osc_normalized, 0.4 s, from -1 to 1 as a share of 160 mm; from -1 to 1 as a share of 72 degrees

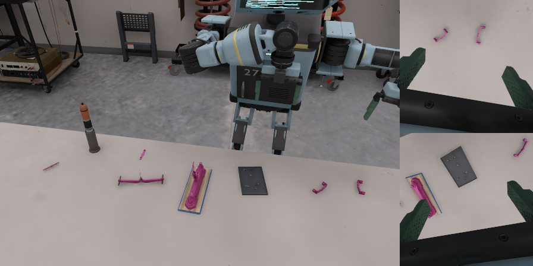R 429 47 351, 0 1 -100, 0 100 1, 110. L 391 402 298, -1 -17 -98, -1 98 -17, 110. Base. Camera 1338 32 861, -77 -21 -60, -26 97 0

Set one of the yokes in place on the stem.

[0.000, 0.000, 0.000, 0.000, 0.000, 0.000, -1.00, 0.053, -0.018, 0.051, 0.061, -0.002, -0.012, -1.00, 0.000, 0.000, 0.000]
